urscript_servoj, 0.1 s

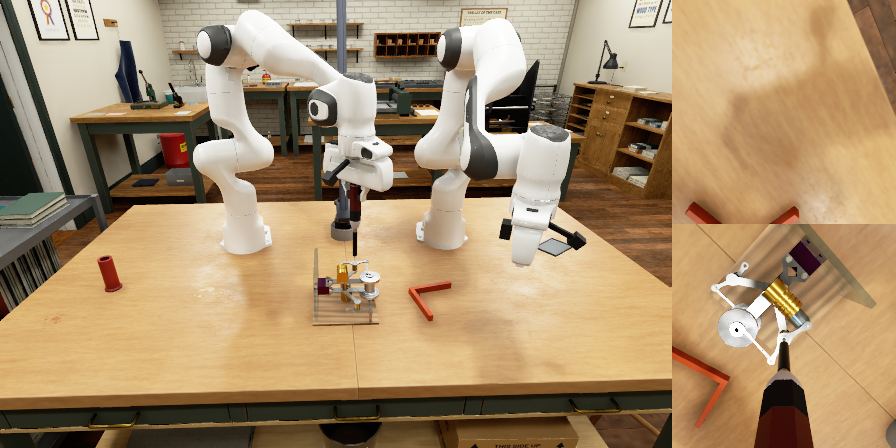R joints 21 -8 27 129 4 59 90, 387 14 318, -1 -1 -100, -71 -71 1, 29. L joints -6 2 5 133 -1 45 60, 572 371 230, 0 0 -100, 87 -49 0, 14. Camera 1300 -54 674, -90 2 -43, 2 100 -1
servoj([0.3614, -0.1462, 0.4759, 2.2539, 0.0784, 1.0300, 1.5774]) # right
rq_move(164) # right
servoj([-0.1101, 0.0316, 0.0891, 2.3165, -0.0093, 0.7930, 1.0444]) # left
rq_move(212) # left

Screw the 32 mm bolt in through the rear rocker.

servoj([0.3612, -0.1426, 0.4769, 2.2584, 0.0766, 1.0223, 1.5787]) # right
rq_move(255) # right
